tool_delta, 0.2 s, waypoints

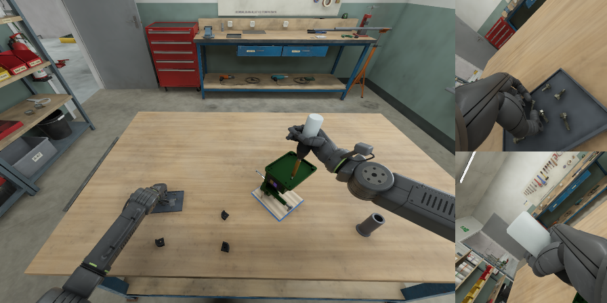R 173 298 384, -94 -2 34, 34 -1 94, 0, tips 15 44 98, 17 46 104, 4 38 100, -10 43 103, -24 62 92. L -268 675 415, -1 100 9, 12 9 -99, 9, tips 14 -24 90, 15 -54 91, 5 -37 62, -8 -34 55, -18 -32 50. Base. Camera 676, 0 69 72, 100 0 0

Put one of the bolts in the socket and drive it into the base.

R500500500500499500500t508528476i499472483m500499499r500500500l500499500 L500500502500500500497t500497498i500502498m500500499r500500499l500500499 B500500500
